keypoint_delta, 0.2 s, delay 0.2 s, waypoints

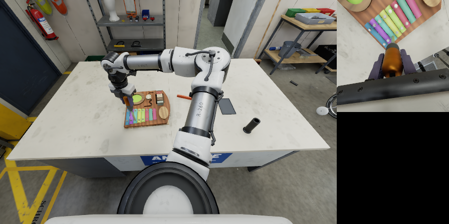R -212 484 442, 1 100 0, 94 -1 -33, 34. Base. Head 0 52. Camera 683, 0 79 62, 100 0 0

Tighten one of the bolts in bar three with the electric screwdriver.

R499501501532500490468501512 B500499500 E495500
